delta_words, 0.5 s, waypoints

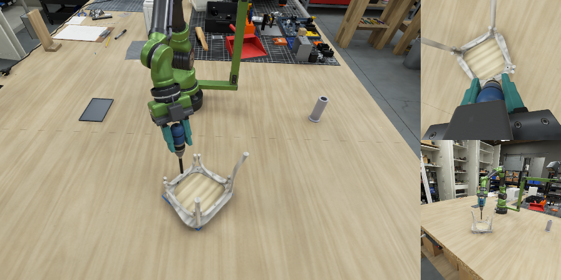R -65 450 401, 19 92 -33, -87 1 -50, 38. Camera 656, 3 73 68, 100 -3 0

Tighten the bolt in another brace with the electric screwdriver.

R right 1 up 16 near 66 tipnear 1 cw 10 close 9
